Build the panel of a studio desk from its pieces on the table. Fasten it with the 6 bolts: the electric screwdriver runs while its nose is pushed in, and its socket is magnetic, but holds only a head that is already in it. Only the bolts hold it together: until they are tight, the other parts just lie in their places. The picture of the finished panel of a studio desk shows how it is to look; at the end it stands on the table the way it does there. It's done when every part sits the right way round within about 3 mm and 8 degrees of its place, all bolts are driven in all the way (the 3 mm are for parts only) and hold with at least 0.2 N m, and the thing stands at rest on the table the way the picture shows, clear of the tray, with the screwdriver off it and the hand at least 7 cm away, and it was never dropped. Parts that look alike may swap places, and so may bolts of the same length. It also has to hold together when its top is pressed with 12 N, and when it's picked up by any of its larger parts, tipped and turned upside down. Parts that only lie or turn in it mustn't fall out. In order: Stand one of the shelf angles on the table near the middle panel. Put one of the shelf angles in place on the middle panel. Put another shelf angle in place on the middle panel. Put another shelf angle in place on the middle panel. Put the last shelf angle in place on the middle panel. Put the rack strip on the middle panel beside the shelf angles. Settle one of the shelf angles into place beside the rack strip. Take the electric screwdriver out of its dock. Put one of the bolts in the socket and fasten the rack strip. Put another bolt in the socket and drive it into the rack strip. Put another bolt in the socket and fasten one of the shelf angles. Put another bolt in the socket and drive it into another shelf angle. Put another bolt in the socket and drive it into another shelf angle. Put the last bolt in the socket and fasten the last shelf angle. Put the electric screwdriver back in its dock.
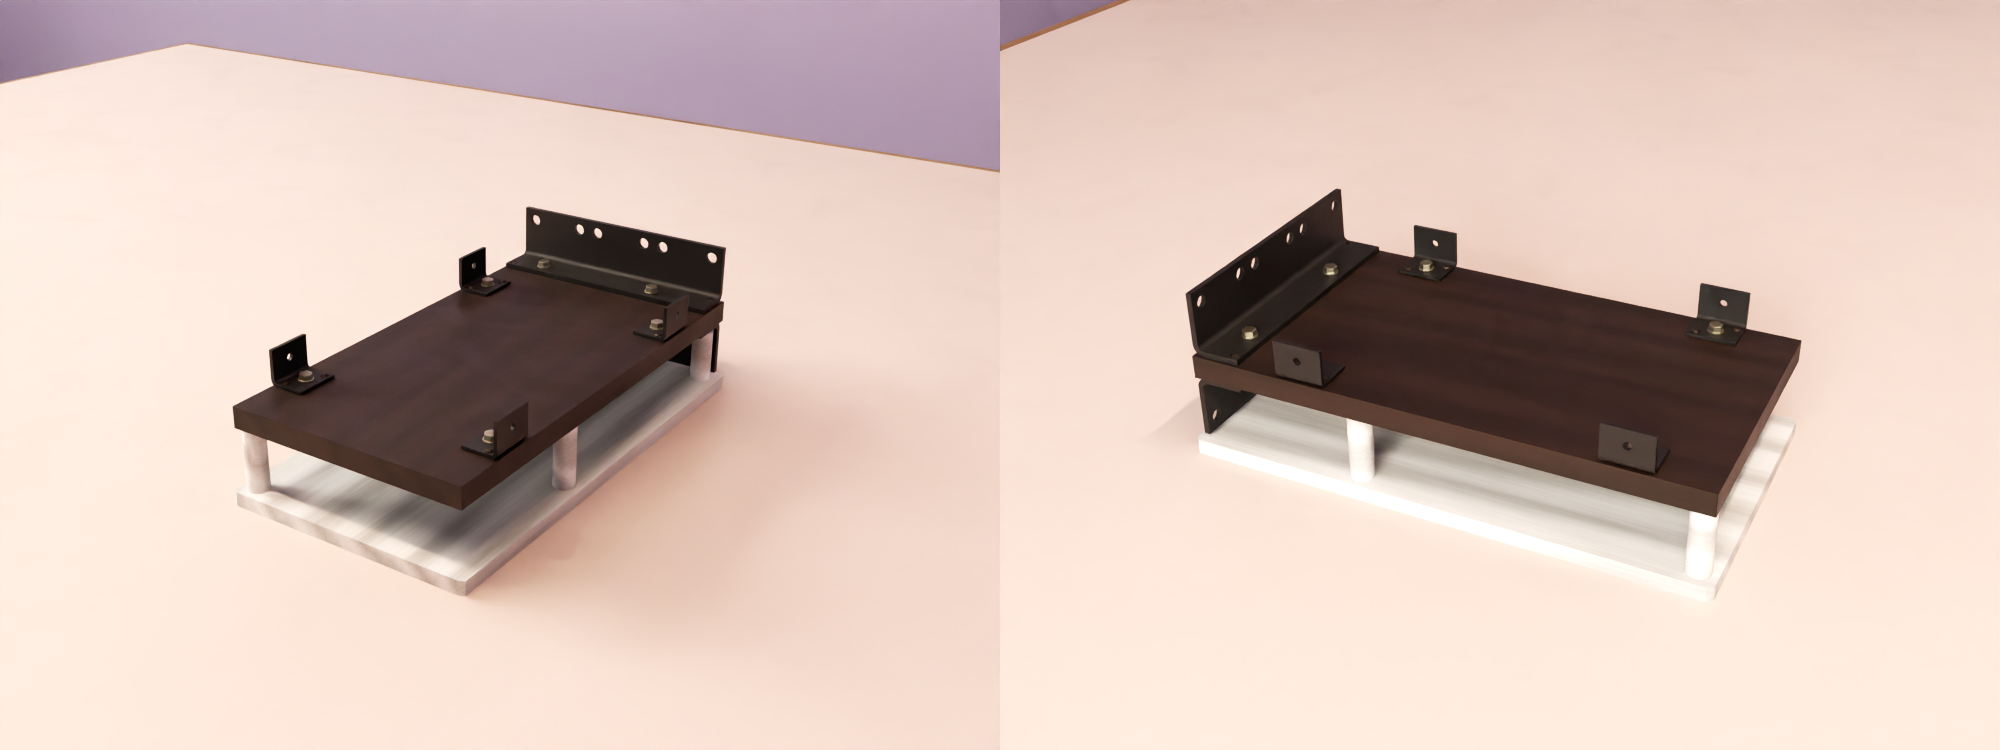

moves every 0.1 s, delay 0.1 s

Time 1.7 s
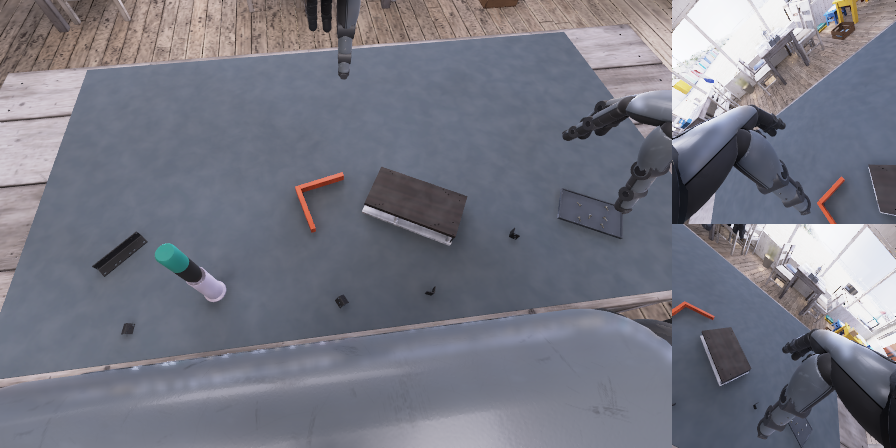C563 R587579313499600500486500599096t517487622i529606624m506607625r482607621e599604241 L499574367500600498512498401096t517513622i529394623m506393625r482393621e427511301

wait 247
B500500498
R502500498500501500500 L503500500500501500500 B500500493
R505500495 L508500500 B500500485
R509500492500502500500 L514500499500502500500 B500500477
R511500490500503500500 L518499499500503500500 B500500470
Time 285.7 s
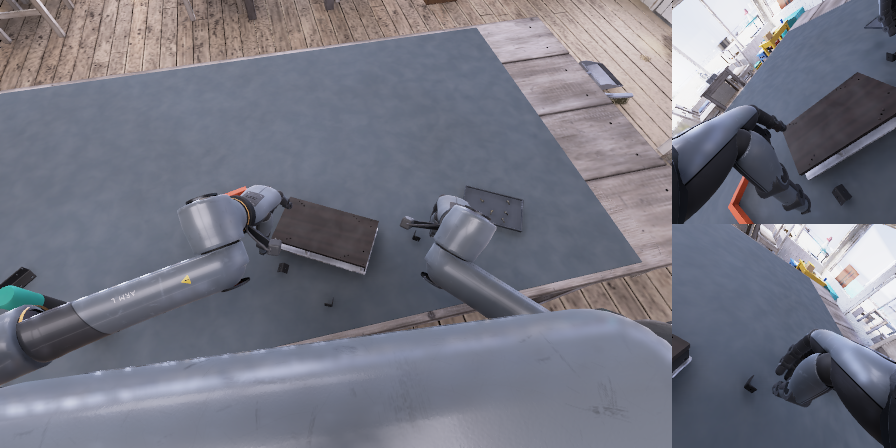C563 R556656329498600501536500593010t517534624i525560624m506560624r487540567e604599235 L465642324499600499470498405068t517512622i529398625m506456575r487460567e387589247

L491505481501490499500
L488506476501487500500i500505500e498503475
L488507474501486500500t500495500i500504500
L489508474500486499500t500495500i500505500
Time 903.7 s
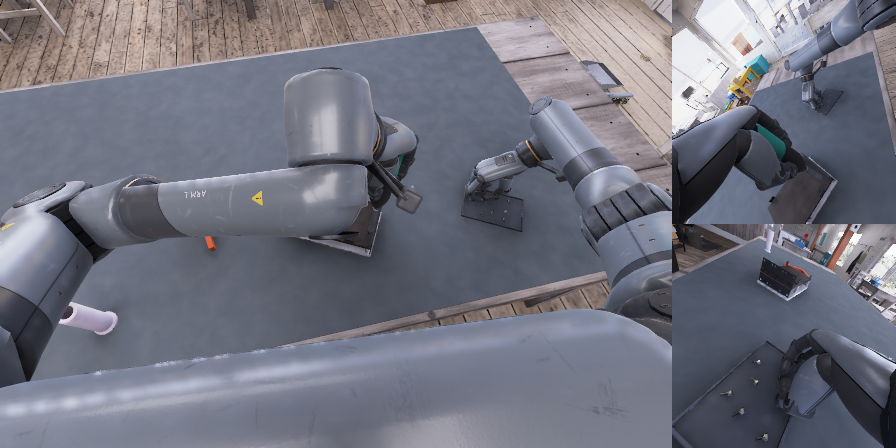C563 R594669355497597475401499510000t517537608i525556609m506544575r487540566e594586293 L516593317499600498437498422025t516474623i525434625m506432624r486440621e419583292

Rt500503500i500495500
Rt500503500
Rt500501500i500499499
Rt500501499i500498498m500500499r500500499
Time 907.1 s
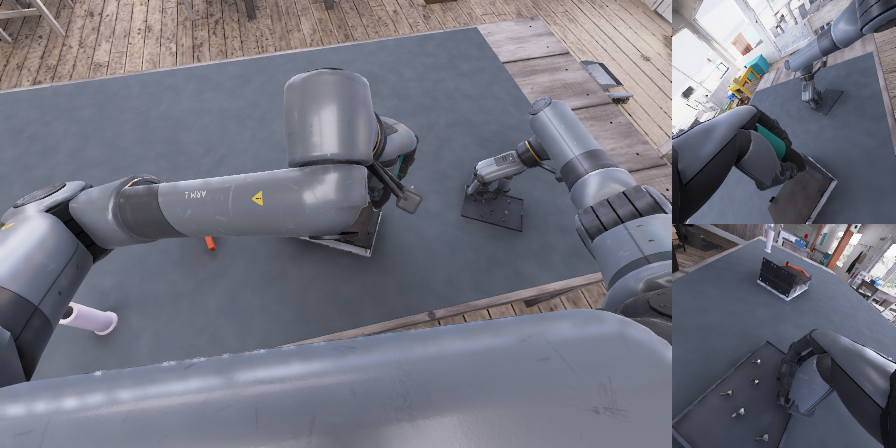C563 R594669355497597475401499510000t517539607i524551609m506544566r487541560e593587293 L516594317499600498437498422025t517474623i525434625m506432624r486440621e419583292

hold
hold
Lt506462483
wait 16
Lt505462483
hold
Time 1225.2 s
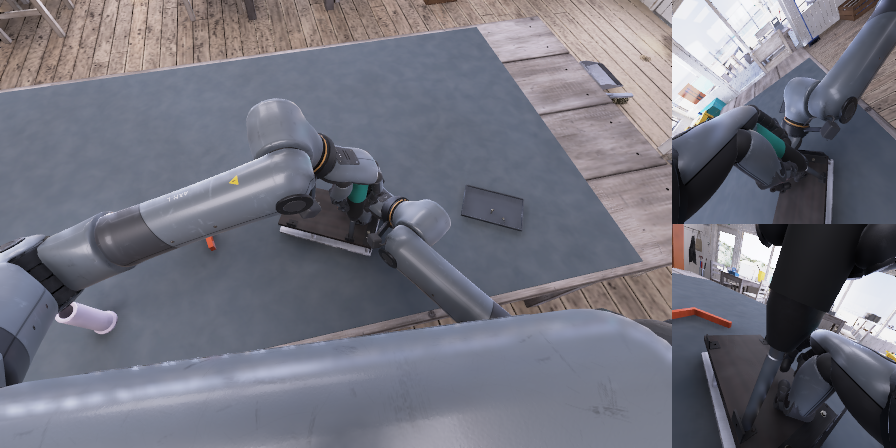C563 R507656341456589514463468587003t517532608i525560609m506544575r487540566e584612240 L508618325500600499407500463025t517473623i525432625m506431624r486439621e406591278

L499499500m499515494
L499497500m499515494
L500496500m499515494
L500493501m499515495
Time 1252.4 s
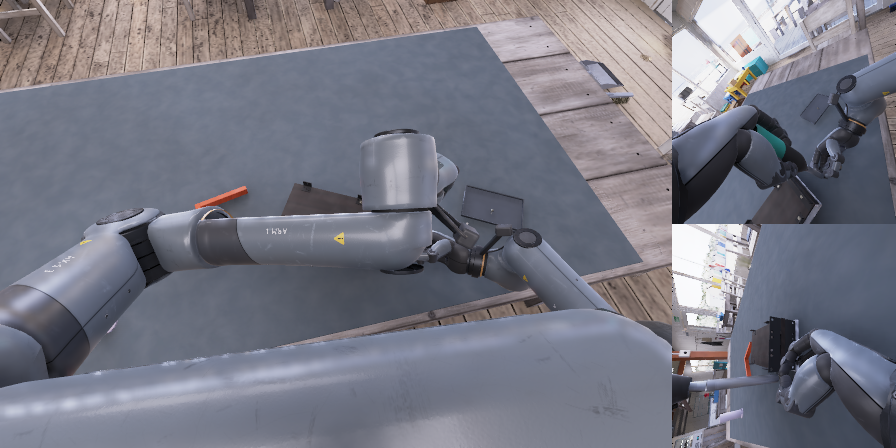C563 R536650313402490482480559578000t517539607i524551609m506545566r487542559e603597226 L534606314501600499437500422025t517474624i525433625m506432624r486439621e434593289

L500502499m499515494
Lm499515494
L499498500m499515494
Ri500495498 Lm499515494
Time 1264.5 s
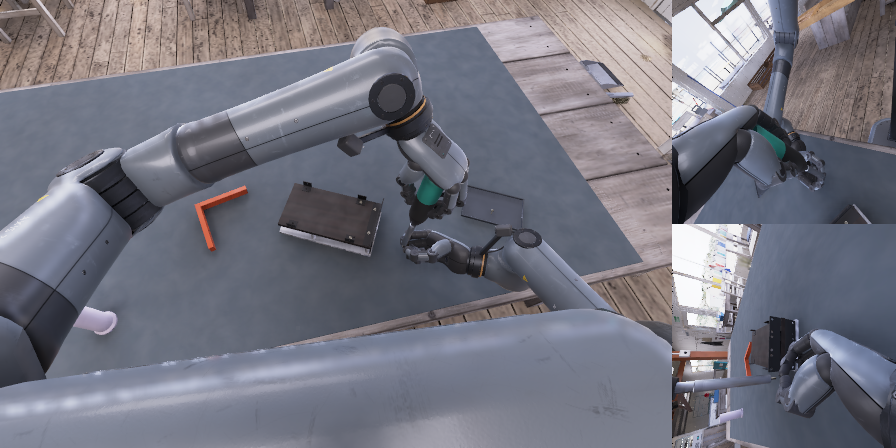C563 R536650313402489482480559578000t517539607i524550608m506543572r487541564e603597226 L535604316500600498412501547025t517474624i525433625m506431625r486439621e433577300

R510497504501499498500t500498500i500503500m500500501r500499501 L490490502500496500500m499515494
R512493508503497493500t500495501i501508501m500500503r500499502 L480487506500492500500m499515494
R499482513507494485500t500494501i501509501r500499502 L467491511500486500500m499515494
R484473517511492478500r500500502 L456496514500482500500t506462484m499515494
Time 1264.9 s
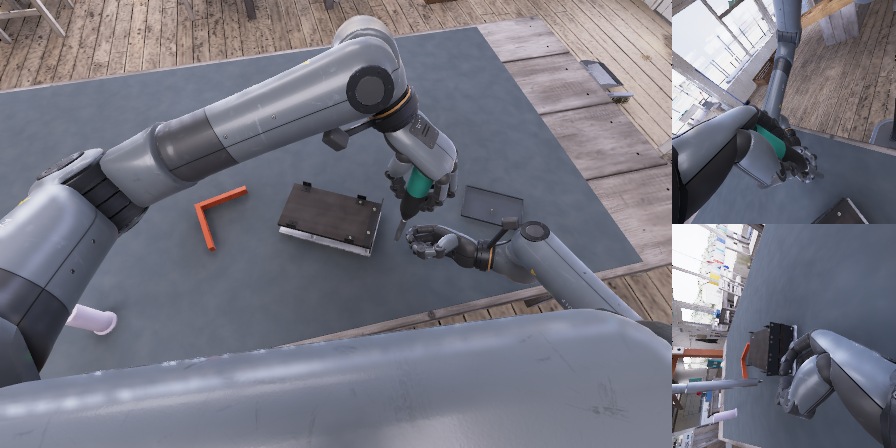C563 R538647317403502477482557580000t517535608i525557609m506543574r487540566e608593229 L526600319500600498407500536025t517474624i525433625m506431625r486439621e424577298

R476469519513491476500t500497500i500503500 L452498514500481500500m499515494
R475469518513490476500 L451498514500481500500m499515494
R477473517514490477500 L454498514500481501500m499515494
R478478517515491477500e503496529 L455499513500480501500m499515494
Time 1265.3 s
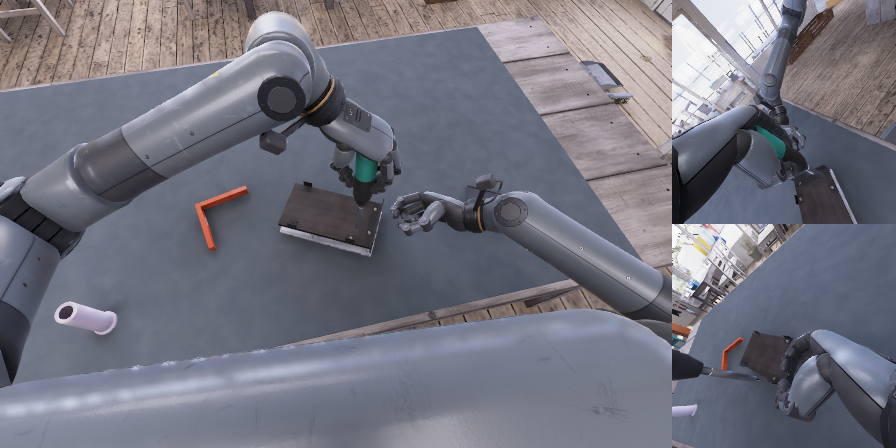C563 R528635324415541468488545588003t517533608i525560609m506543574r487540567e618581244 L505600325501600499400501507025t517474624i525433625m506432625r486439621e406579287

R477484518516491478500 L454500512500480500500m499515494
R476489518517491478500 L453501513500481500500m499515494
R476495517518491479500 L454501514500481501500m499515494
R476500517519491480500 L457502514500482501500m499515494
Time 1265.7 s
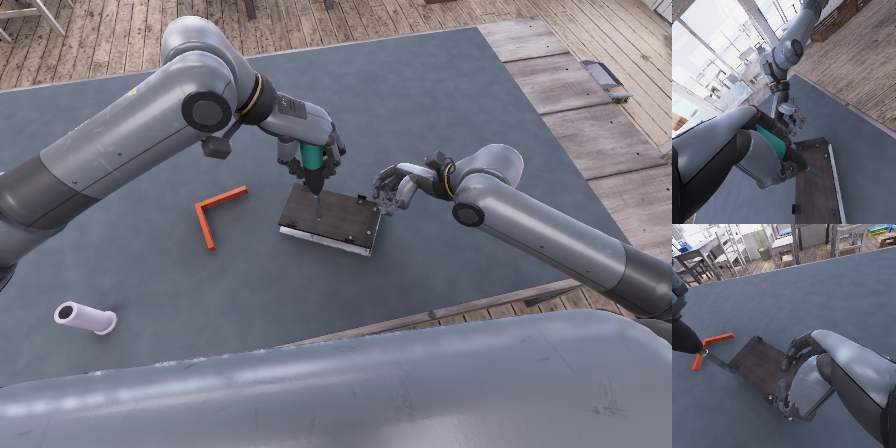C563 R518631332438574472487526596003t517532608i525560609m506543574r487540567e614587256 L484600331501600499403501477025t517474624i525433625m506432625r486439621e392578274

R476505516519491480500 L467508510500487500500m499515494
R477510515520491480500 L478514506500492500500m499515494
R477516515521491482500 L491517503500496501500m499515494
R477522515521491483500 L499517501m499515494
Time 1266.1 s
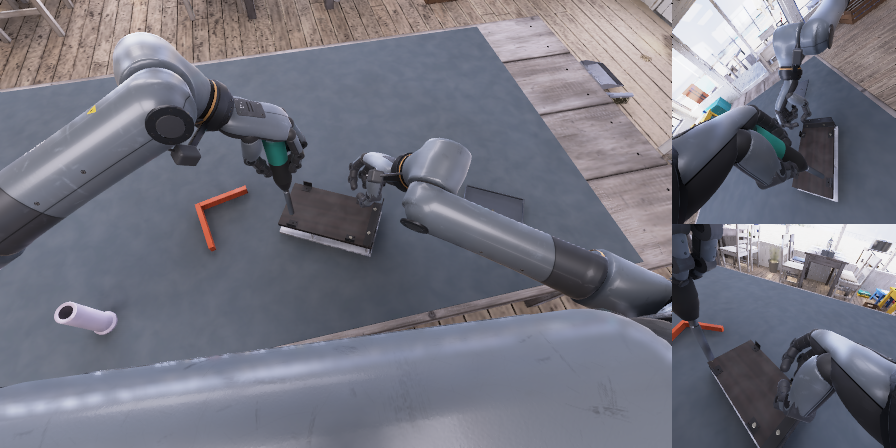C563 R509636339466594490478502597003t517532608i525560609m506543574r487540567e603596267 L474606334501600499407500463025t518474624i525433625m506432625r486439621e387578266

R478526515522491483500 L502517500m499515494
R479528514521491484500 L501515500m499515494
R483527509516493488500 L500508499m499515494
R488525505510496493500 Lm499515494
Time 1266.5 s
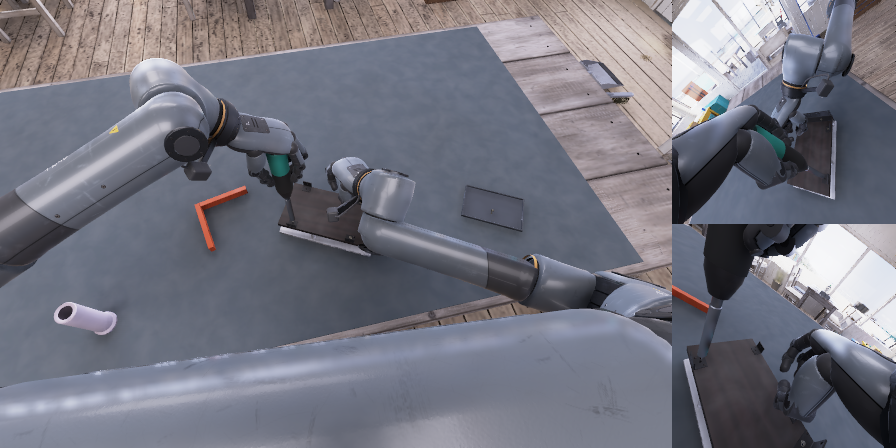C563 R500648345489598515464482591003t517532608i525560609m506543574r487540567e592603270 L474612334500600499407500463025t518474624i525433625m506432625r486439621e388580265

R495522502505498497500 L500499499m499515494
R499518501 Lm499515494
R501510500 Lm499515494
Lm499515494
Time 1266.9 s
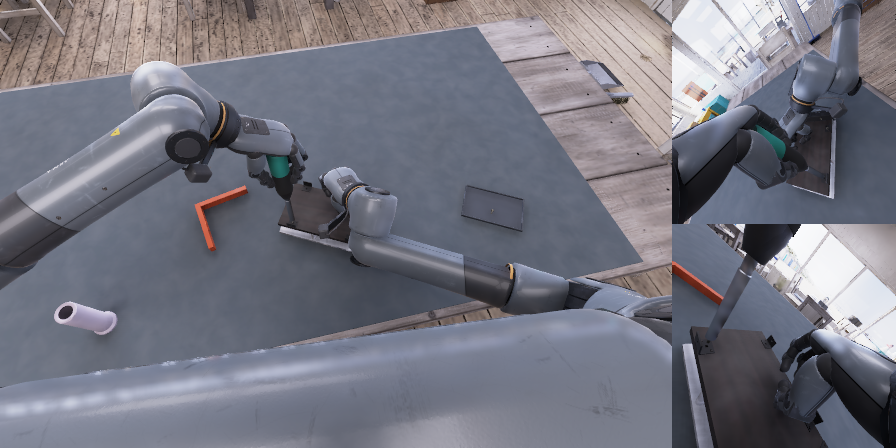C563 R498655346491598519462479590003t517532608i525560609m506543574r487540567e589606269 L474612334500600499407500463025t518474624i525433625m506432625r486439621e387580265

Lm499515494
Lm499515494
Lm499515494
Lt505462484m499515494
Lm499515494
Lm499515494
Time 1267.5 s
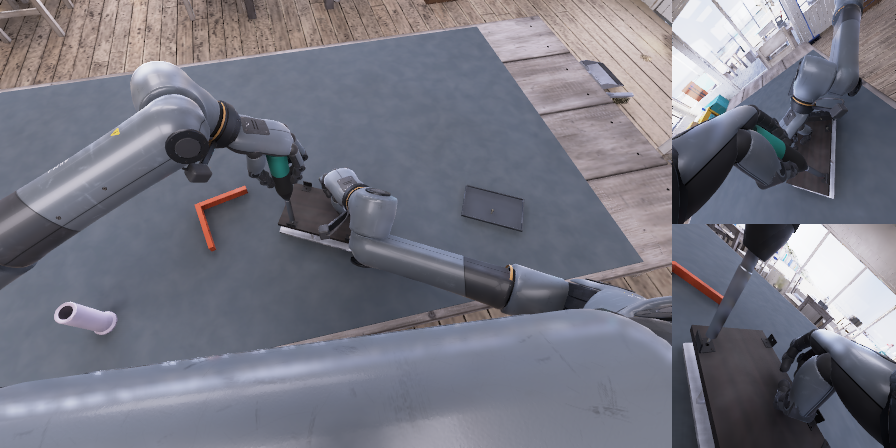C563 R498655346491598519462479590003t517532608i525560609m506543574r487540567e589606269 L474612334500600499407500463025t517474624i525433625m506431625r486439621e388580265

Lm499515494
Lm499515494
Lm499515494
Lm499515494
Lm499515494
Lm499515494
Lm499515494
Lm499515494
Lm499515494
Lm499515494
Lm499515494
Lm499515494
Lm499515494
Lm499515494
Lm499515494
Lm499515494
Lm499515494
Lm499515494
Lm499515494
Lm499515494
Lm499515494
Lm499515494
Lm499515494
Lm499515494
Lm499515494
Lm499515494
Lm499515494
Lm499515494
Lm499515494
Lm499515494
Lm499515494
Lm499515494
Lm499515494
Lm499515494
Lm499515494
Lm499515494
Lm499515494
Lm499515494
Lm499515493
L500500500m499515493
L500502500m499515494
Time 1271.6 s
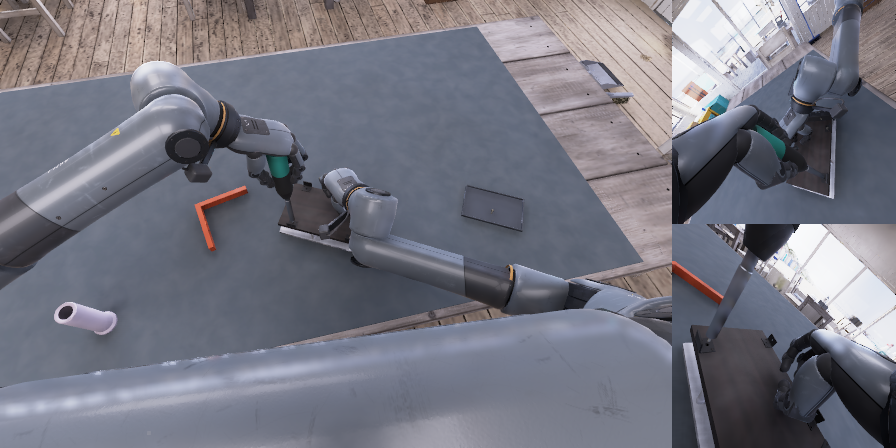C563 R498655346491598519462479590003t517532608i525560609m506543574r487540567e589606269 L474612334500600499407500463025t517474624i525433625m506432624r486439621e388580265

L501503499m499515494
L501502499m499515494
L500501500m499515494
L500501500m499515494
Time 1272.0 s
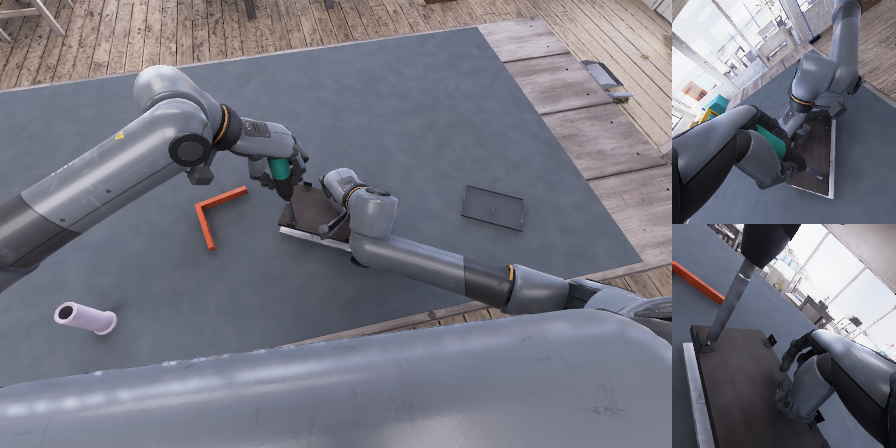C563 R498655346491598519462479590003t517532608i525560609m506543574r487540567e589606269 L474614334500600499407500463025t517474624i525433625m506432624r486439621e388581265

L500501500m499515494
Lm499515494
L500500499m499515494
L500501499m499515494
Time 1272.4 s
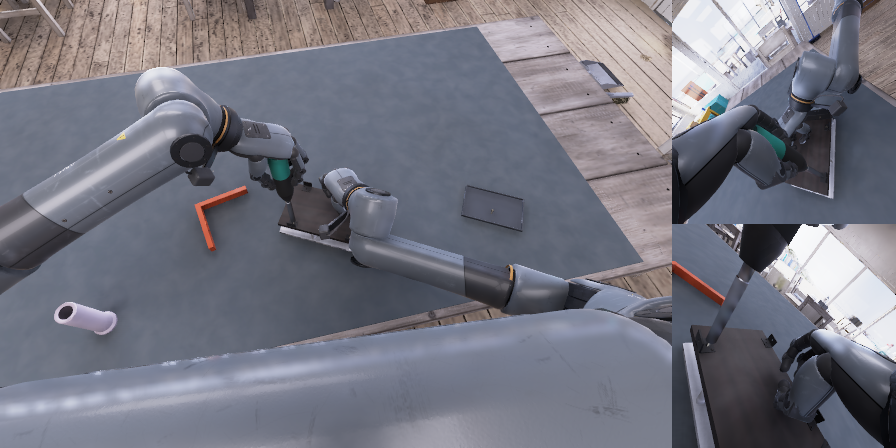C563 R498655346491598519462479590003t517532608i525560609m506543574r487540567e589606269 L474615334500600499407500463025t517474624i525433625m506432624r486439621e388581264

Lm499515494
L500499500m499515494
Lm499515494
L500499500m499515494
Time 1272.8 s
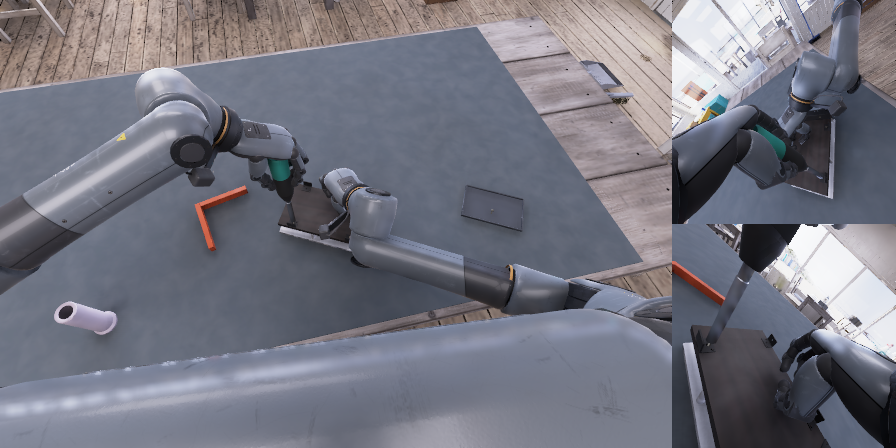C563 R498655346491598519462479590003t517532608i525560609m506543574r487540567e589606269 L474615334500600499407500463025t517474624i525433625m506432624r486439621e388581264

Lm499515494
Lm499515494
Lm499515494
Lm499515494
Lm499515494
L500501500m499515494
L500502499m499515494
L500499500m499515494
Lm499515494
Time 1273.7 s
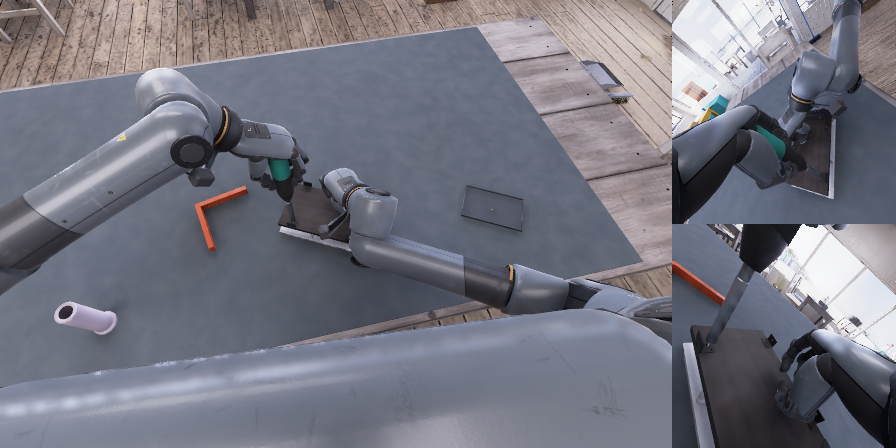C563 R498655346491598519462479590003t517532608i525560609m506543574r487540567e589606269 L474615334501600499407500463025t517474624i525433625m506432624r486439621e388581265

Lm499515494
Lm499515494
L500499499m499515494
Lm499515494
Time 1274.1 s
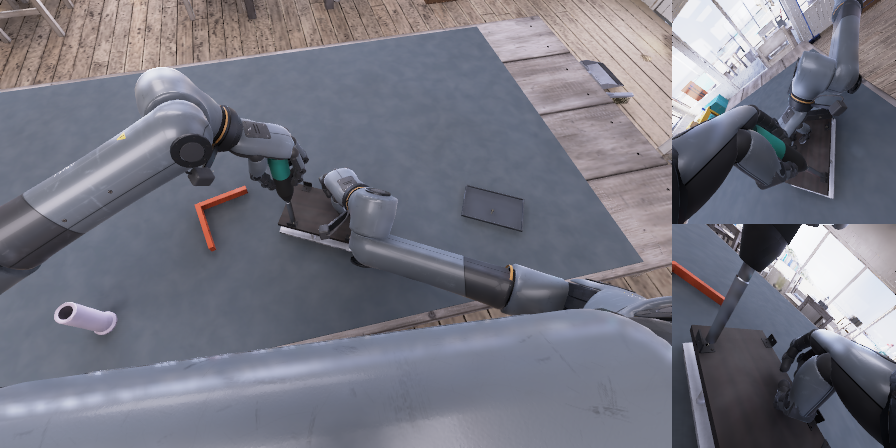C563 R498655346491598519462479590003t517532608i525560609m506543574r487540567e589606269 L474614334500600499407500463025t517474624i525433625m506432624r486439621e388581264

Lm499515494
Lm499515494
L500500500m499515494
L500501500t506462484m499515494
L500502500m499515494
L500499500m499515494
Lm499515494
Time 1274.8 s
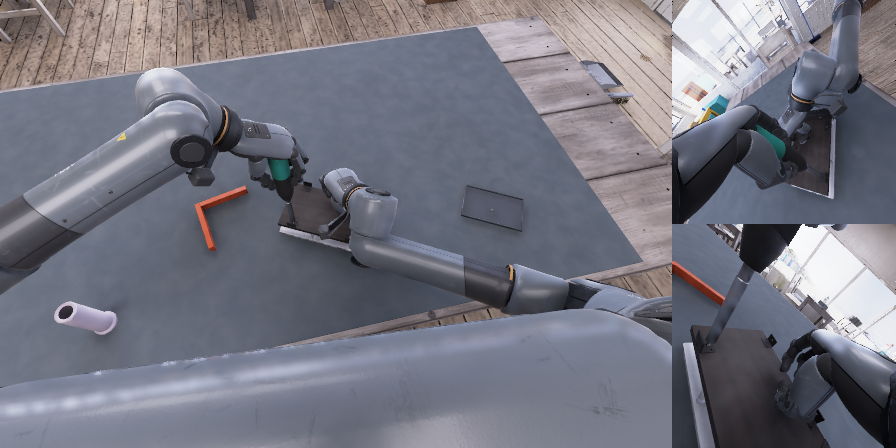C563 R498655346491598519462479590003t517532608i525560609m506543574r487540567e589606269 L474615334500600499407500463025t517474624i525433625m506432624r486439621e388581265

Lm499515494
Lm499515494
Lm499515494
Lt505462484m499515494
Lm499515494
Lm499515494
Lm499515494
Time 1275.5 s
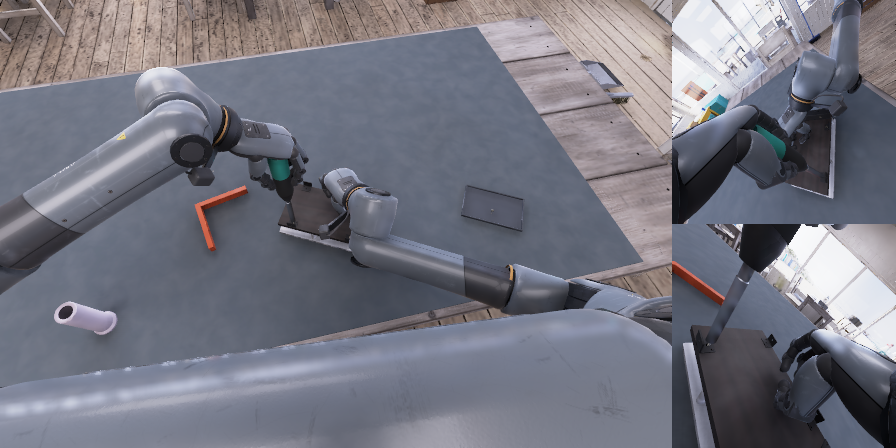C563 R498655346491598519462479590003t517532608i525560609m506543574r487540567e589606269 L474615334500600499407500463025t517474624i525433625m506432624r486439621e388581264

Lm499515494
Lm499515494
L499499499m499515494
L497499498m499515494
Lm499515494
L499499499m499515494
L501499500m499515494
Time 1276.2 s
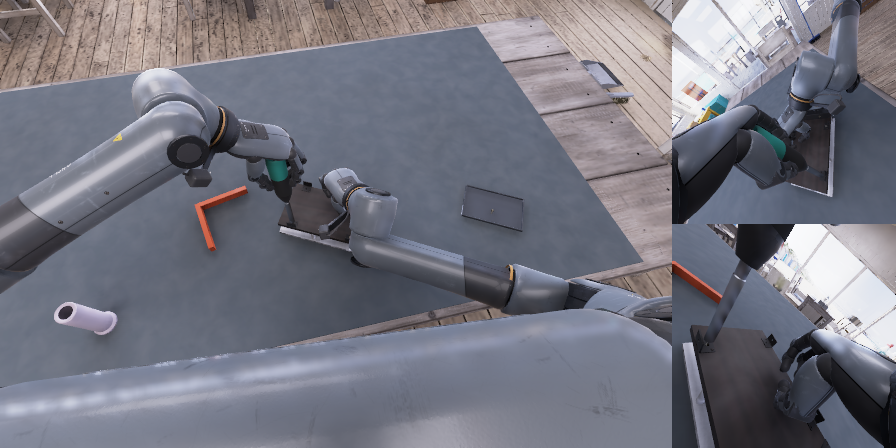C563 R498655346491598519462479590003t517532608i525560609m506543574r487540567e589606269 L473615334500600499407500463025t517474624i525433625m506432624r486439621e387581264

L504500501m499515494
L504500501m499515494
Lm499515494
L498499500m499515494
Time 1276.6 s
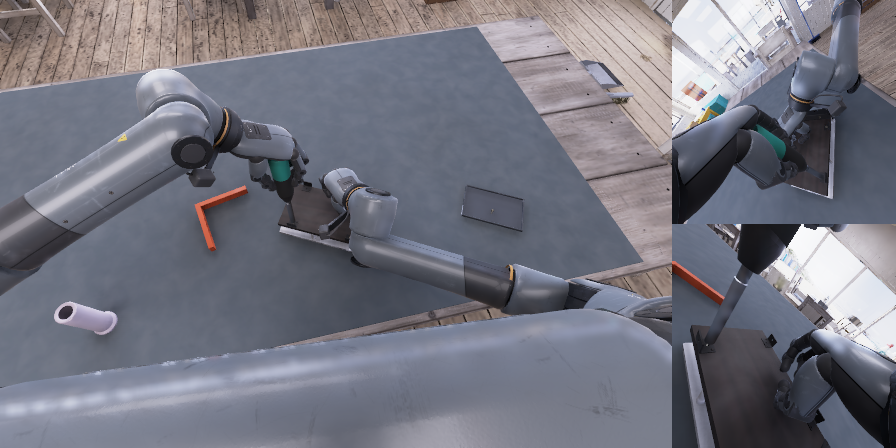C563 R498655346491598519462479590003t517532608i525560609m506543574r487540567e589606269 L474615334500600499407500463025t517474624i525433625m506432624r486439621e388581264

L496499498m499515494
L497499498m499515494
L499500499m499515494
L501500500m499515494
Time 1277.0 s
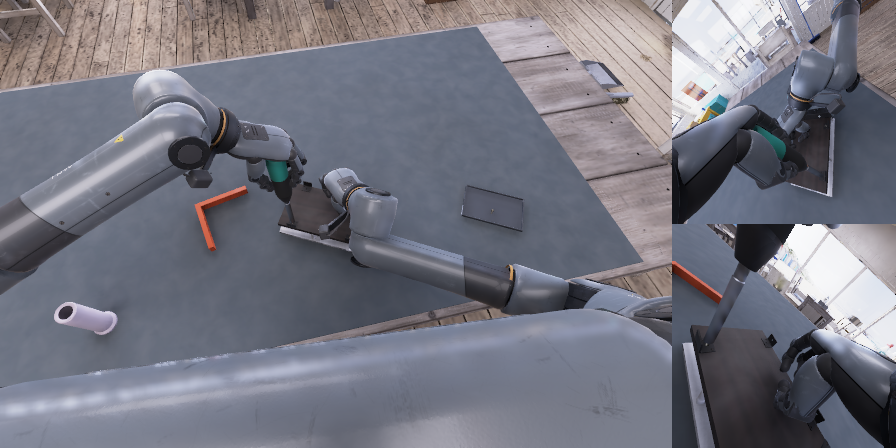C563 R498655346491598519462479590003t517532608i525560609m506543574r487540567e589606269 L473615334501600499407500463025t517474624i525433625m506432624r486439621e387581263

L504500501m499515494
Lm499515494
Lm499515494
L499499500m499515494
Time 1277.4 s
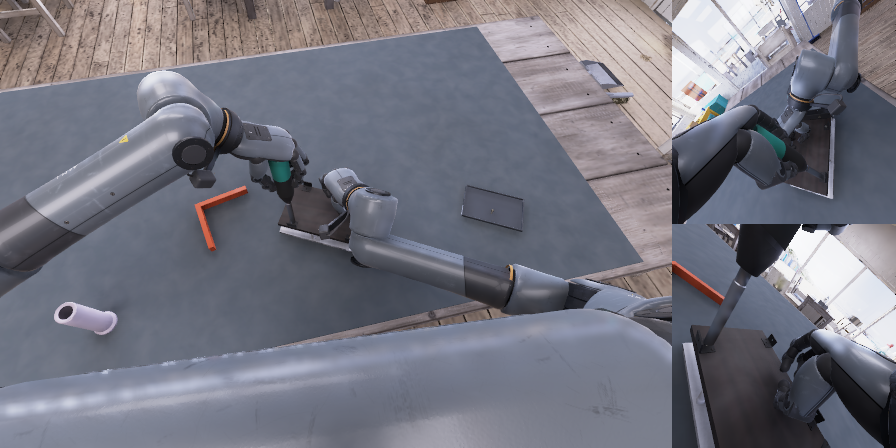C563 R498655346491598519462479590003t517532608i525560609m506543574r487540567e589606269 L474616334500600499407500463025t517474624i525433625m506432624r486439621e388581264

L497500499m499515494
L497500498m499515494
Lm499515494
L500500500m499515494
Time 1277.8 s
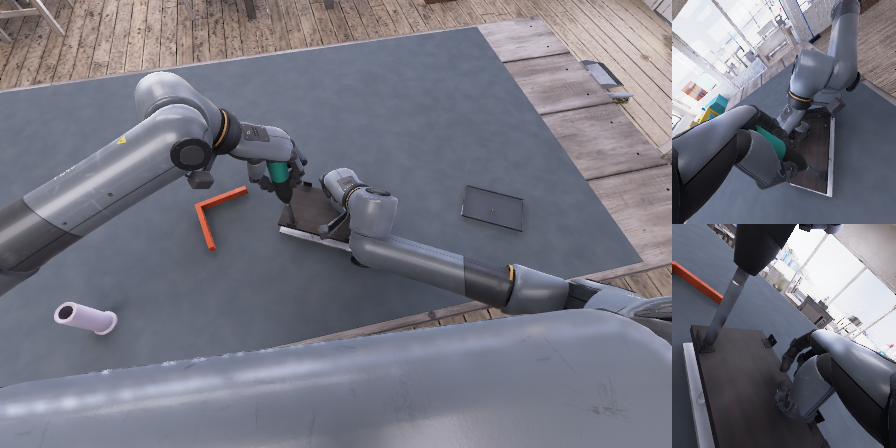C563 R498655346491598519462479590003t517532608i525560609m506543574r487540567e589606269 L473616334501600499407500463025t517474624i525433625m506432624r486439621e387581263

L501500501m499515494
L502500500m499515494
Lm499515494
Lm499515494
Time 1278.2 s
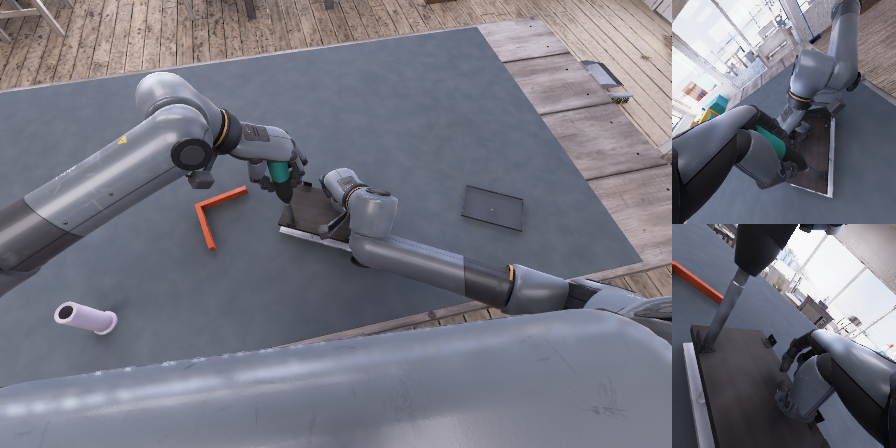C563 R498655346491598519462479590003t517532608i525560609m506543574r487540567e589606269 L474616334501600499407500463025t517474624i525433625m506432624r486439621e388581264

Lm499515494
Lm499515494
Lm499515494
Lm499515494
Lm499515494
Lm499515494
R499492499499501502500t500495500i501506500 Lm499515494
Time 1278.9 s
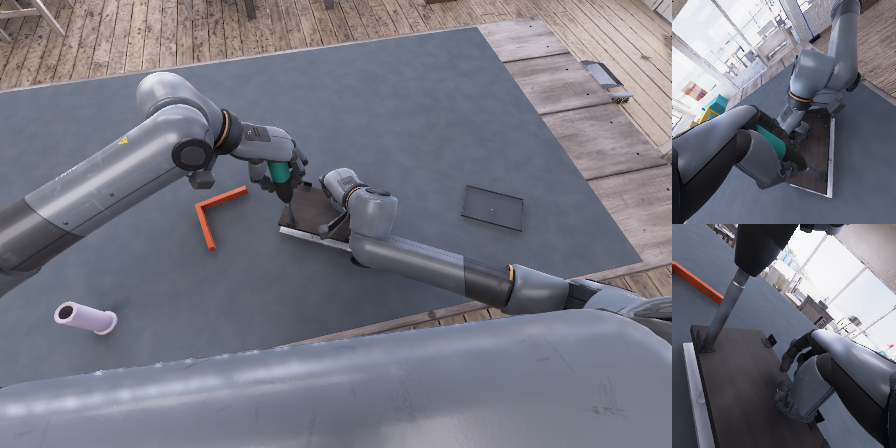C563 R498655346491598519462479590003t517532608i525560609m506543574r487540567e589606269 L474616334500600499407500463025t517474624i525433625m506432624r486439621e388581264

R498480498497502506500t500489500i501511500 Lm499515494
R496475495493503513500t500485500i502516500 Lm499515494
R493476492489505521500t500488500 L500500500m499515494
R491478490486507525500 Lm499515494
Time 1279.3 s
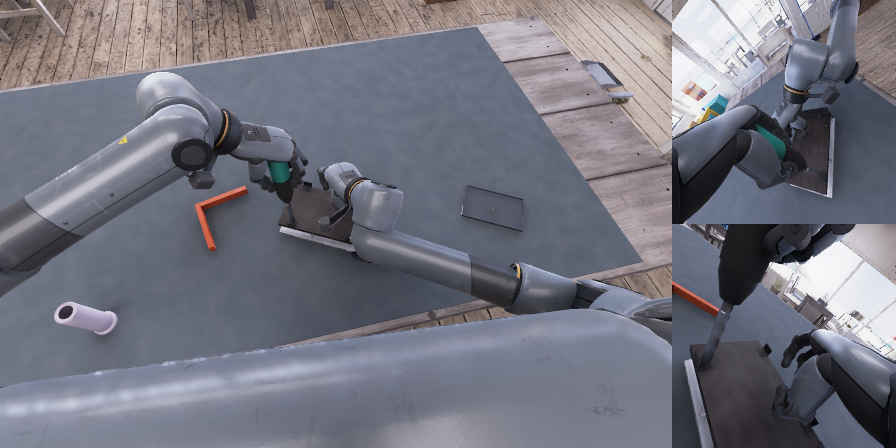C563 R497647344477597513468480593022t517520608i526573609m506543574r487540567e591605267 L474616334500600499407500463025t517474624i525433625m506432624r486439621e388581264

R490478490485507527500e506500487 Lm499515494
R489479490486507527500 Lm499515494
R490481490486507526500 Lm499515494
R490481490486507526500 Lm499515494
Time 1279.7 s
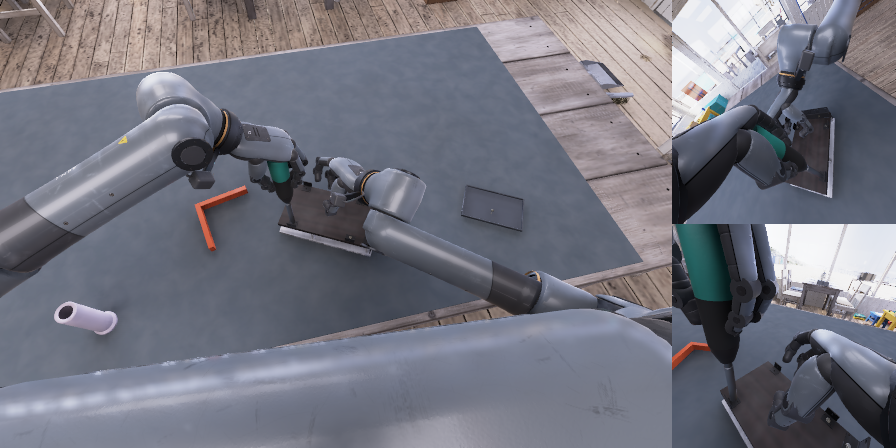C563 R491637339441581497484492598028t517516608i527577609m506543574r487540567e593606260 L474616334500600499407500463025t517474624i525433625m506432624r486439621e388581264

R489481490486507527500 Lm499515494
R487481489486507527500 Lm499515494
R487481489486507526500 Lm499515494
R484487490488506521500 Lm499515494
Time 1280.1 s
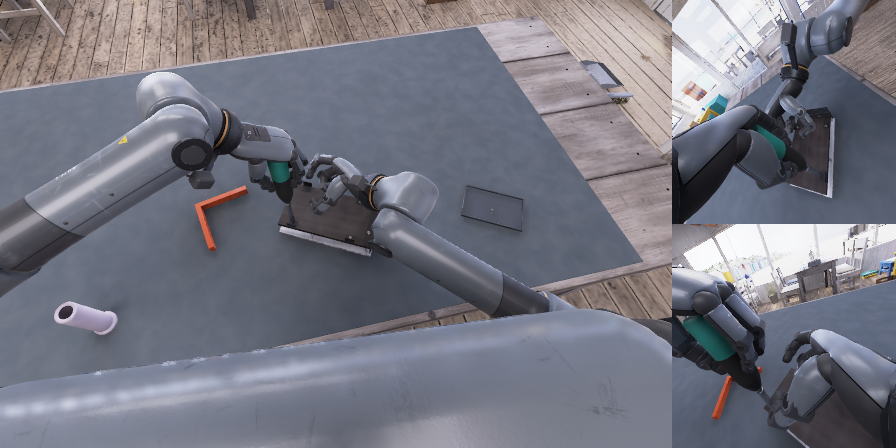C563 R486627335414550491495509599028t517516608i527577609m506543574r487540567e590609251 L474616334500600499407500463025t517474624i525433625m506432624r486439621e388581264

R480497492493503513500e483509490 Lm499515495
R478504495497501506500 Lm499515495
R479507498499501502500 Lm499515494
R486505499 Lm499515494
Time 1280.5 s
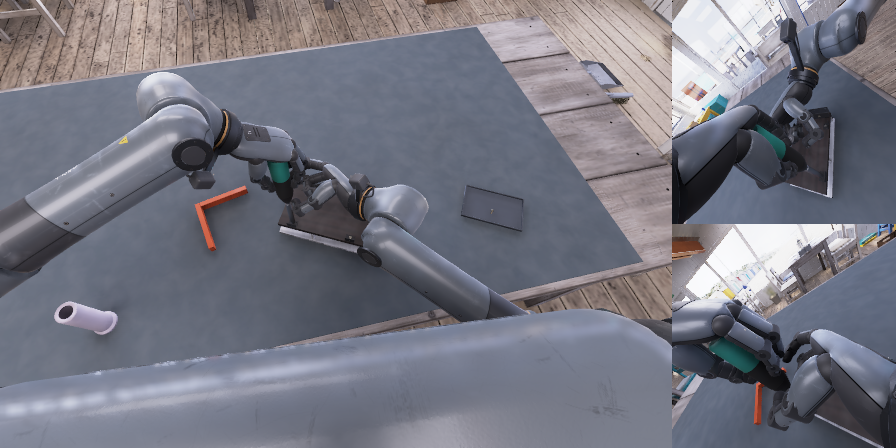C563 R477626332406533491497518598028t517516608i527577609m506543574r487540567e582613247 L474616334500600499407500463025t517474624i525433625m506431624r486439621e388581264

R494502499 Lm499515494
Lm499515494
Lm499515494
Lm499515494
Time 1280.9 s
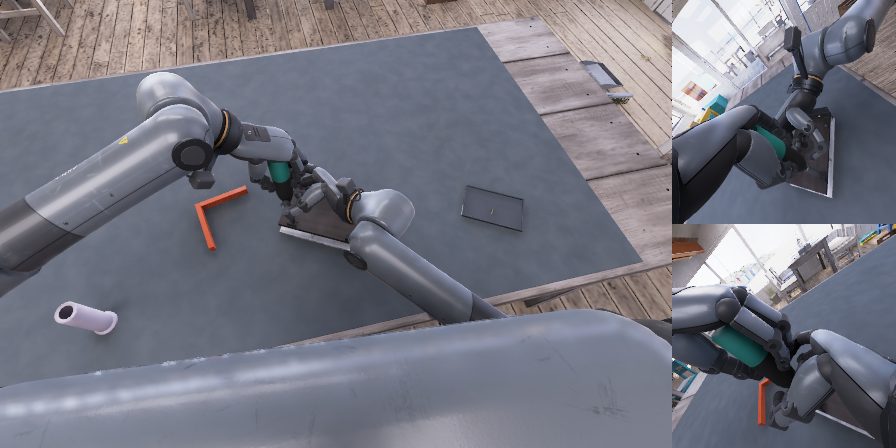C563 R475627332406533491497518598028t517516608i527577609m506543574r487540567e581614247 L474616334500600499407500463025t517474624i525433625m506431624r486439621e388581264

Rt500504500i500496500 Lm499515494
Rt500505500i500495500 Lm499515494
Ri500495500 Lm499515494
Rt500503500i500495500 Lm499515494
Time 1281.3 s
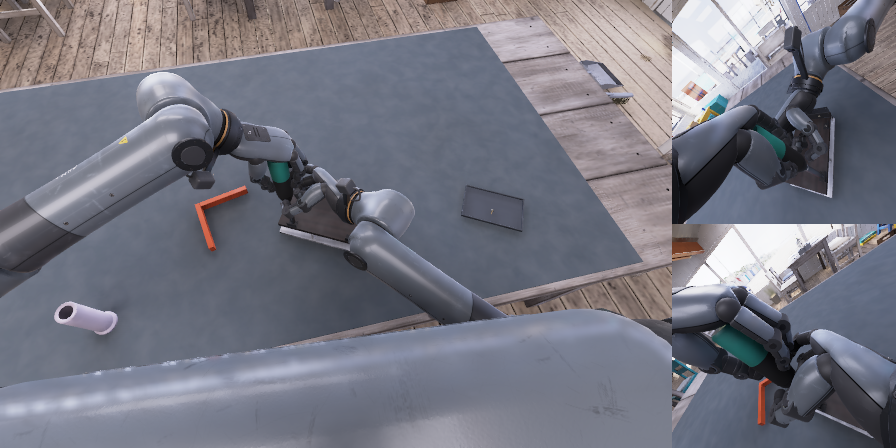C563 R475627332406533491497518598021t517520608i526572609m506543574r487540567e581614247 L474616334500600499407500463025t517474624i525433625m506432624r486439621e388581264

Rt500502500i500495500 Lm499515494
Rt500502500i500501500 Lm499515494
R500500500t500502500i500501500 Lm499515494
Rt500503500 Lm499515494
Rt500503500 Lm499515494
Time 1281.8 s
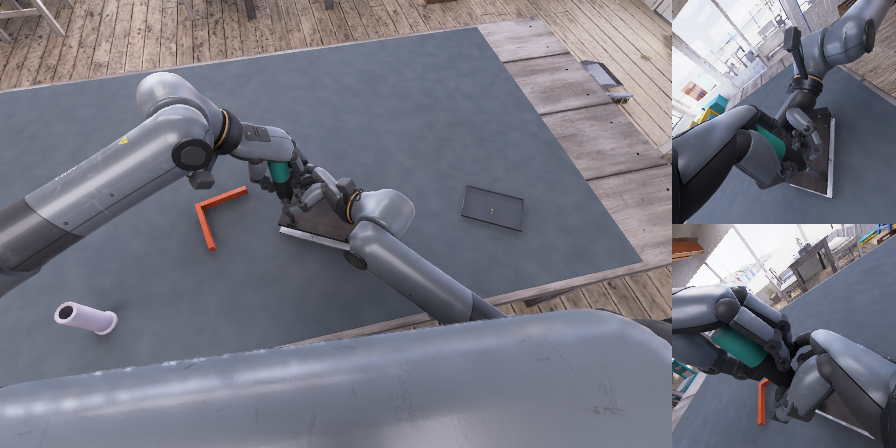C563 R475627332406533491497518598017t518524608i526572609m506543574r487540567e581614247 L474616334500600499407500463025t517474624i525433625m506432624r486439621e388581264

R500501500t500501499i500498499 Lm499515494
Rt501510496i499488495m500500498r500500498 Lm499515494
R500501500t502519493i499480491m500500497r500500497 Lm499515494
Rt502523491i498478489m500500497 Lm499515494
Rm500500497r500500497 Lm499515494
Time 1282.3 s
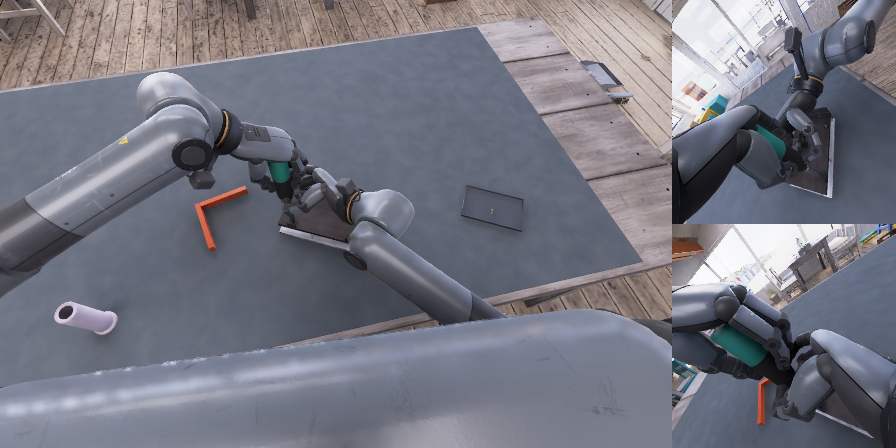C563 R475627332406533491497518598013t517526607i526568608m506543572r487540565e581614247 L474616334501600499407500463025t517473624i525433625m506432624r486439621e388581264

R501501500t503523491i498479489m500500497r500500497 Lm499515494
Rm500500497r500500497 Lm499515494
Rm500500497r500500497 Lm499515494
Ri498478488m500500497r500500497 Lm499515494
